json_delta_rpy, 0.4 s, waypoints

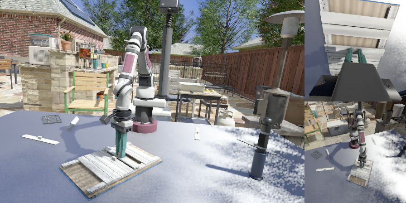R 396 -58 39, 0 0 -100, 66 76 0, 17. Camera 1064 57 396, -98 -1 -21, -3 100 7

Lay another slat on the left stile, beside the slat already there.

{"arm": {"position": {"x": -0.4, "y": -0.1, "z": -7.8}, "rotation": {"roll": 0.1, "pitch": 0.0, "yaw": 0.1}, "grip": 0.00}}
